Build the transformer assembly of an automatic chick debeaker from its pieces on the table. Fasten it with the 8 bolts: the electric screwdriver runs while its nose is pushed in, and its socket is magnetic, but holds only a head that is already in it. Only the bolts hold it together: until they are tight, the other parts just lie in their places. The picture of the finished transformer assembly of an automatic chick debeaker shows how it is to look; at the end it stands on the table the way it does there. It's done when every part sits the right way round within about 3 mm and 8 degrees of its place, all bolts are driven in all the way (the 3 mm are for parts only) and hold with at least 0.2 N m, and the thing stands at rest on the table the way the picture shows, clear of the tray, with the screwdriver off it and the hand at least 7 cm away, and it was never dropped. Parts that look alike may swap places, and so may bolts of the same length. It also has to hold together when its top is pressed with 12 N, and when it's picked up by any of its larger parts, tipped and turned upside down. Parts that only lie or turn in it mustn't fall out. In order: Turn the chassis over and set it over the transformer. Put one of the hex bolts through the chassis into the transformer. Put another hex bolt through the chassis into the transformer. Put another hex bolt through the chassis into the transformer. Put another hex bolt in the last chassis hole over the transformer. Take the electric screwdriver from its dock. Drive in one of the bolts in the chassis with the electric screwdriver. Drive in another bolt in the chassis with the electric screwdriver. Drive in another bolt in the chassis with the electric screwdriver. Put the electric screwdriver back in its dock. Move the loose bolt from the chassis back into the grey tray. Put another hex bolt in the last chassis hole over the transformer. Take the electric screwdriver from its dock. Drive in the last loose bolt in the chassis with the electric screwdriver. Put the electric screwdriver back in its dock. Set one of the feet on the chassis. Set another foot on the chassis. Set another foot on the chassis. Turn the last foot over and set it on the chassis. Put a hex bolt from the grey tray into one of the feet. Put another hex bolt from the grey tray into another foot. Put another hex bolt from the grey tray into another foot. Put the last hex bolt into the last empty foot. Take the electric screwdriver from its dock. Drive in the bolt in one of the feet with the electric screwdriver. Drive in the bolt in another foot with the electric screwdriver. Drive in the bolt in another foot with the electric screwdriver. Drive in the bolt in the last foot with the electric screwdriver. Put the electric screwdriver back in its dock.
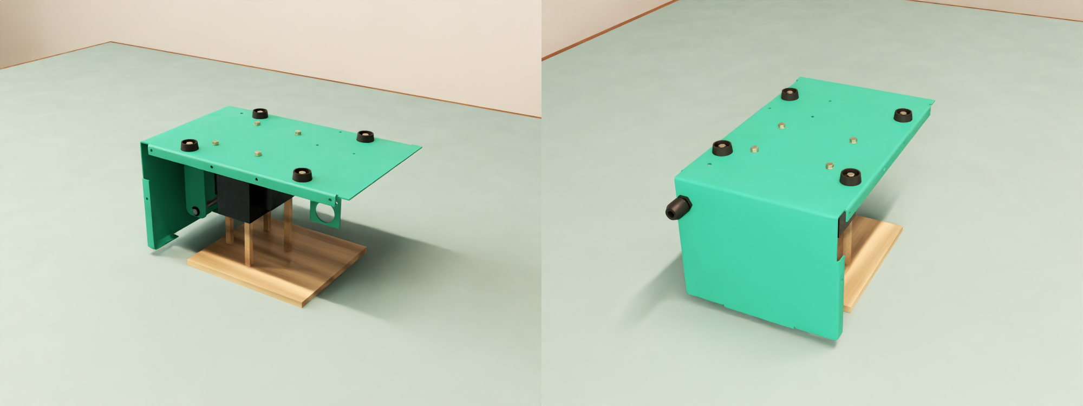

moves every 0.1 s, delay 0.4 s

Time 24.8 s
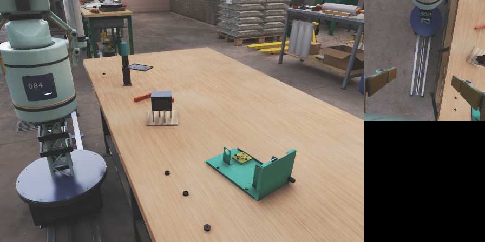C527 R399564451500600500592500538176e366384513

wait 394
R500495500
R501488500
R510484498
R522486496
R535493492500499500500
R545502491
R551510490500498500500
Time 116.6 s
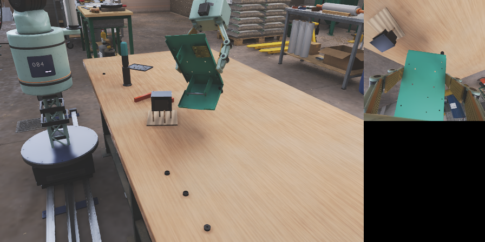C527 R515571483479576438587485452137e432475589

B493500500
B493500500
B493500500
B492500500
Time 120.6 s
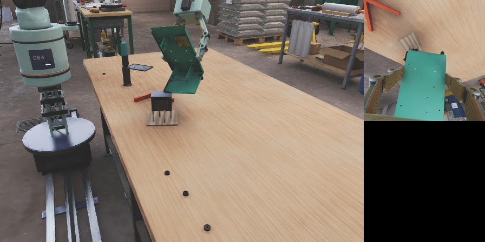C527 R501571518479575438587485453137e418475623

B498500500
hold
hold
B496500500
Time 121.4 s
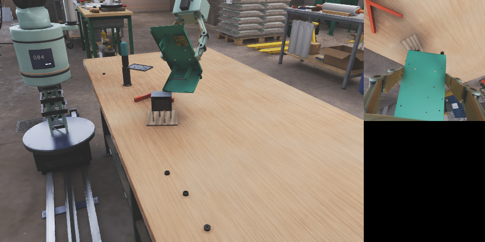C527 R500571520479576438587485452137e417476625

hold
hold
hold
hold
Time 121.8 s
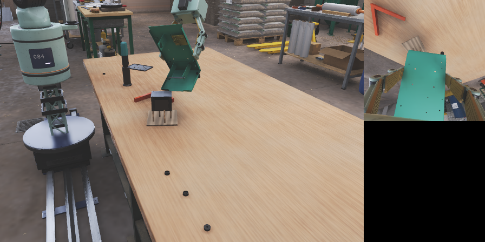C527 R498571524480575438587484453137e415475630

hold
hold
hold
hold
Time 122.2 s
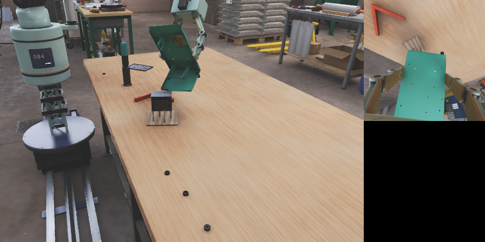C527 R498571524479576438587485452137e415475629

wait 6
R500495501
R500488501
R499481500500499501500
R498477499500498501500
R497479497500495504500
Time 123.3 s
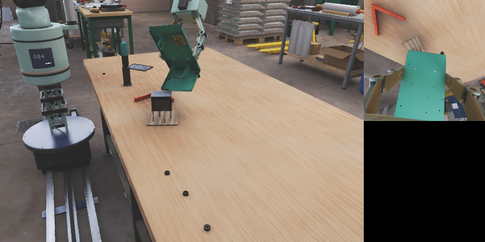C527 R498571524479576438587485452137e415475629

R495484496500490507500
R495489496500487510500
R494492496501486511500
R496494497502486512500
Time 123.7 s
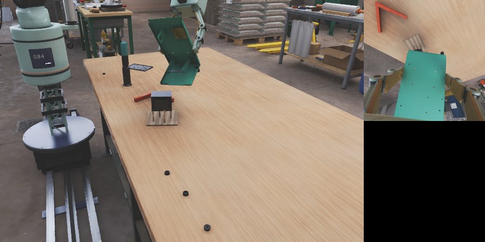C527 R498564523480576438588486454137e414472630

R495495496501486512500
R495494496501486512500
R495494497501486512500
R495495496501487512500
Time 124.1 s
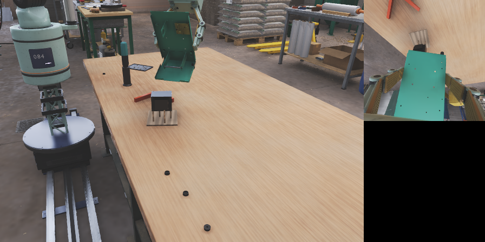C527 R495560521481574435597503475137e412466630

R494496496501487512500
R494497495501486512500
R494496495501486512500
R495496496502487512500
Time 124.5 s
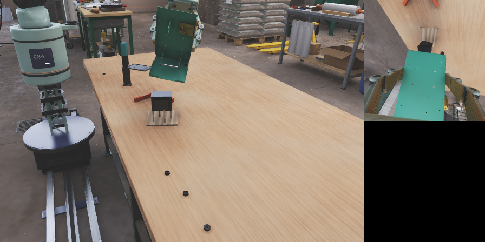C527 R494559520482572433598519493137e410463630

R495496496502487512500
R494497496501487513500
R494498496501487513500
R495498496501487513500
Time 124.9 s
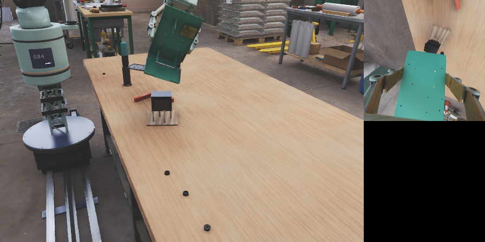C527 R491558518483570430592536513137e409460630

R494498496502487512500
R494499496501487512500
R495499497501487512500
R496500497501487513500
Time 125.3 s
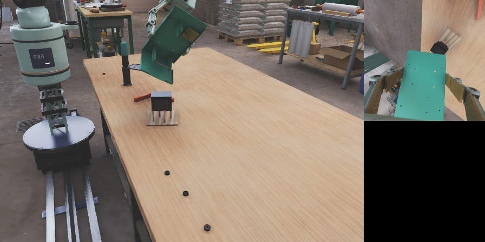C527 R489558516483568429579552532137e407458630

R495500497502487513500
R495502496502487513500
R495502496501487513500
R496504497501487513500
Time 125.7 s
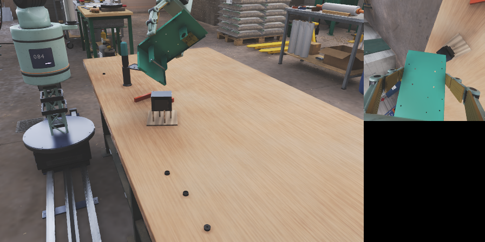C527 R486558514485567427558566548137e405455629

R496504497501488513500
R496503497502488513500
R496504498502487513500
R497504498501487513500
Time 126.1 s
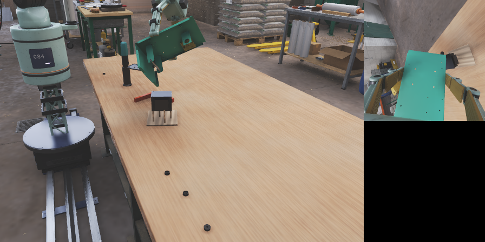C527 R485559512487566426536573558137e404453629

R498504498501487513500
R498505499501488513500
R497505499501488513500
R498505499501487513500
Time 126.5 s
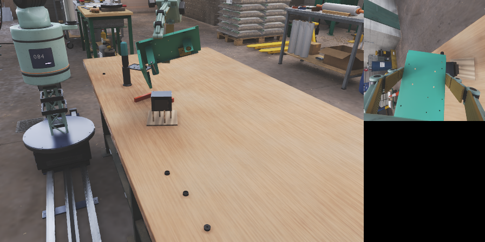C527 R483562511488565425509576565137e403453628

R498505499501487513500
R498505499501487513500
R499505500501487513500
R499504500501488513500
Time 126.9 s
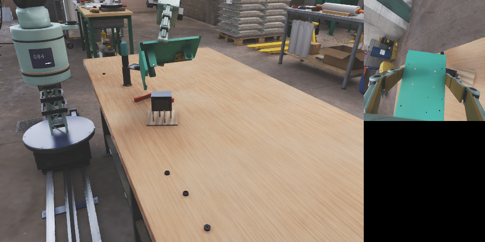C527 R482565510490564424482574565137e403453627

R498504500501488513500
R499505500501487513500
R499506500501487513500
R499505500501487513500
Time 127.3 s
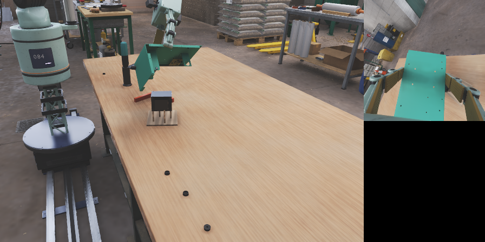C527 R482567509492564423456567560137e402452627

R499506500501488513500
R499505500500487513500
R499505500500487513500
R499505500500487513500
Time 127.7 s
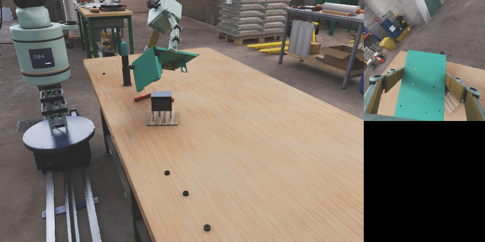C527 R481570509495564423433555550137e402452626

R499505500500488513500
R499505500500488513500
R499505500500487513500
R500506500500487513500
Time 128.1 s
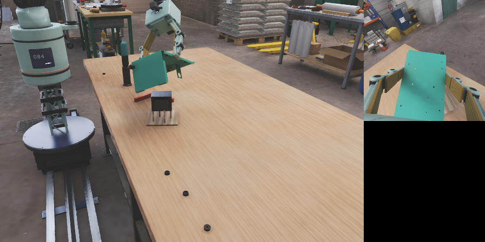C527 R481573509497563423415540535137e401452626

R500506500500487513500
R499508500500488513500
R499509500500489512500
R500511500500491509500
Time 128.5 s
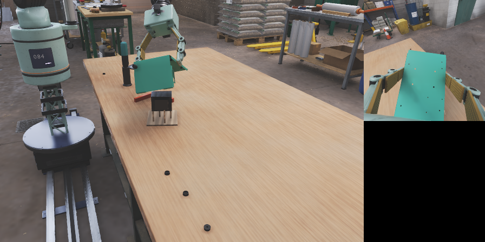C527 R481576508500563422403519515137e401452625

R500511501500495505500
R500509501500498502500
R500504501
hold
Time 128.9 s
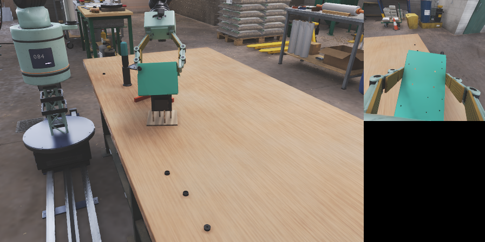C527 R481581508502564423400502499137e401454623

hold
hold
hold
hold
